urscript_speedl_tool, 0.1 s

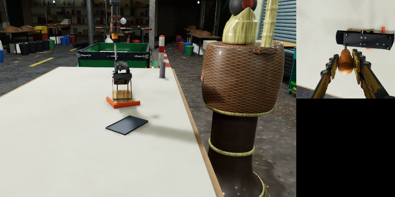R -169 52 1297, -3 99 11, 25 12 -96, 36. Base. Camera 400, 0 31 95, 100 -1 0

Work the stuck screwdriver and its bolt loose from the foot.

speedl(in_tool([0.001, -0.004, 0.000, 0.00, 0.00, 0.00]), a=5)
rq_move(216)
set_base([0.000, 0.000, 0.00])
